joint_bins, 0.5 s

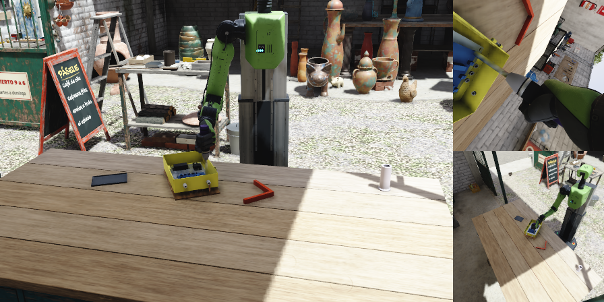R joints 2 13 101 -26 -79, 600 -290 958, 74 -65 -16, 63 76 -17, 0, tips 36 65 101, 20 36 71, 5 35 71, -9 30 66. Torso joints 777. Base. Camera 2258 -75 1590, -93 -5 -37, -4 100 -3

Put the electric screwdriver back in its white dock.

127 128 133 124 128 0 128 128 128 128 128 128 128 128 128 129 128 129 128 128 128 128
